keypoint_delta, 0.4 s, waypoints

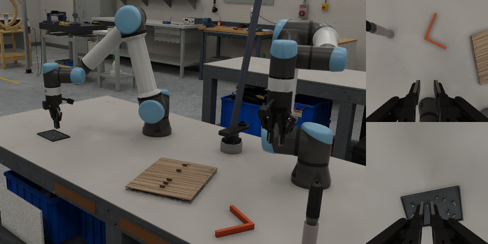R -604 640 2019, 4 100 4, 58 1 -81, 10. L 304 427 1272, 0 100 -2, -75 1 66, 28. Camera 698, 1 29 96, 100 -3 0

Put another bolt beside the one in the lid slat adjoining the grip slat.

R485530487500500502499501501 L500500500
